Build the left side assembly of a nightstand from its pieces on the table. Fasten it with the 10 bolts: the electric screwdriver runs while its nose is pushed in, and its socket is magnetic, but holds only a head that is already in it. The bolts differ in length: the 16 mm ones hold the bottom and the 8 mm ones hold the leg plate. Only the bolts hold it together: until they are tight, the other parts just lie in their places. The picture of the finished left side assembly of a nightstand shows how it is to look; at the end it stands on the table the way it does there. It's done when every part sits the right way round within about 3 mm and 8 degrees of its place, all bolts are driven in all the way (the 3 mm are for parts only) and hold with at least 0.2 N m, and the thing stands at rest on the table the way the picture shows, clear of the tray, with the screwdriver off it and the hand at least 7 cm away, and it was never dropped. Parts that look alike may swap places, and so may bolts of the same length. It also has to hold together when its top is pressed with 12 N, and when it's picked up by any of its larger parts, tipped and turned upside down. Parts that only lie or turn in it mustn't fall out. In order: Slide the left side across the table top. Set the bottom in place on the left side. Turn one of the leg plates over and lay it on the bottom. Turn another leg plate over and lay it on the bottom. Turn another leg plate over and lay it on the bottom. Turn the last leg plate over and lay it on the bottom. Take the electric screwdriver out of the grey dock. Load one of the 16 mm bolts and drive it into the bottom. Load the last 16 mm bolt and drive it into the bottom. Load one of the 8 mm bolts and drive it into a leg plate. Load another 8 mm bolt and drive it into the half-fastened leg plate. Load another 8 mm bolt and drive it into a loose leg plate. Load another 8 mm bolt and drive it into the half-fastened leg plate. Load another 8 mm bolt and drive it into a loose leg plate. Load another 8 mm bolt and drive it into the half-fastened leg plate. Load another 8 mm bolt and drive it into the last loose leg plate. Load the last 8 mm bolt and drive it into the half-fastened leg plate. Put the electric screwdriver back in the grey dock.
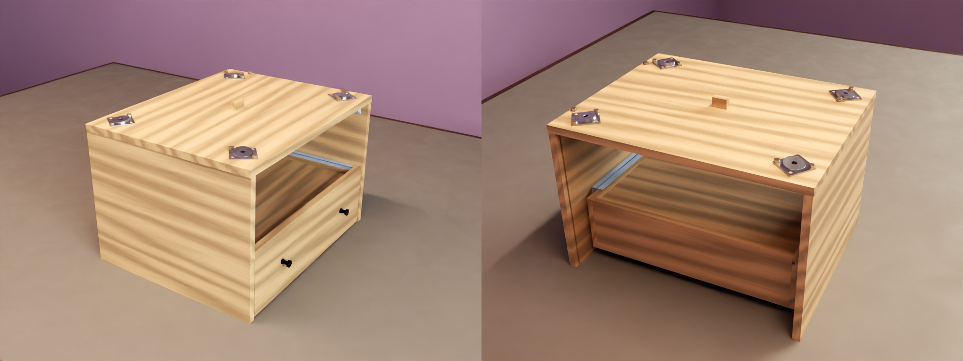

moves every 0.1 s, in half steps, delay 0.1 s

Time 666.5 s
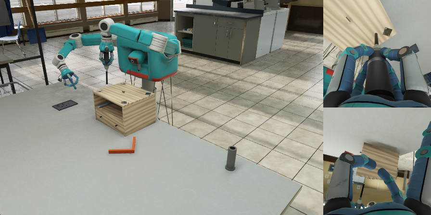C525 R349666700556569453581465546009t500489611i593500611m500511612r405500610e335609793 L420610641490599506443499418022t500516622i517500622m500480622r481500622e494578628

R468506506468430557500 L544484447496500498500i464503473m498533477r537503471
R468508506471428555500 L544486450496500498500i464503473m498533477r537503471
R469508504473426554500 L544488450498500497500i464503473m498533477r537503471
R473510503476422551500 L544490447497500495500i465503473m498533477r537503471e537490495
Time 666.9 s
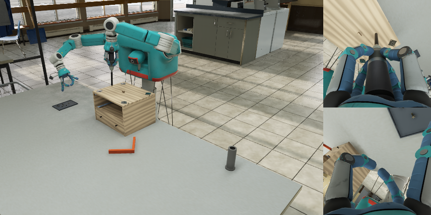C525 R341668702544582464543516589009t500489611i593500611m500511612r405500610e335610790 L431607628492600504443499418022t500516622i517500622m500480622r481500622e502577626

R473512503478420548500 L544492447i465503473m498533477r537503471e539482498
R472514501480418546500 L545492449496500498500i464503473m498533477r537503471
R472516504484418544500 L545496449496500498500i464503473m498533477r537503471
R472512501487414542500 L544498450496500498500i465503473m498533477r537503471
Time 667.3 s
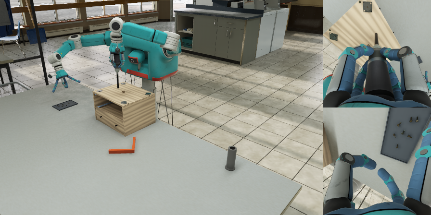C525 R334672702532591474477535591009t500489611i593500611m500511612r405500610e336610786 L440606616494600502443498418022t500516622i517500622m500480622r481500622e511575625

R474516500490412540500 L544504450498498497500t500475482i465503473m498533477r537503471
R477518501492412536500 L542510451498500497500i465503473m498533477r537503471
R478520503496410534500 L537518454498500497500i465503473m498533477r537503471
R479522501499410532500 L534526461496500498500i465503473m498533477r537503471
